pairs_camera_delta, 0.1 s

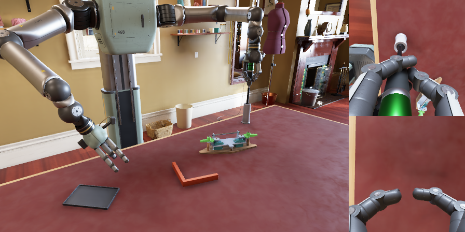R -237 149 869, 44 70 56, 55 28 -79, 15, tips 0 -17 129, 23 102 129, 0 16 131, -23 103 129. L 413 -199 1200, 4 95 30, 54 23 -81, 23, tips 0 8 144, 23 5 140, 0 -33 149, -23 2 142. Base. Camera 1256, -2 -94 -35

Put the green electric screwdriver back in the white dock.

R: position x=+0 y=+0 z=+0 grip=+1 thumb thumb_x=+0 thumb_y=+0 thumb_z=+0 index index_x=+0 index_y=+0 index_z=+1 middle middle_x=+0 middle_y=+0 middle_z=+0 ring ring_x=+0 ring_y=-1 ring_z=+1 | L: position x=-1 y=+21 z=+5 grip=-15 thumb thumb_x=+0 thumb_y=-20 thumb_z=-11 index index_x=+0 index_y=+0 index_z=+0 middle middle_x=+0 middle_y=+39 middle_z=-14 ring ring_x=+0 ring_y=-2 ring_z=+1 | base forward=+0 left=+0 turn_left=+0.0
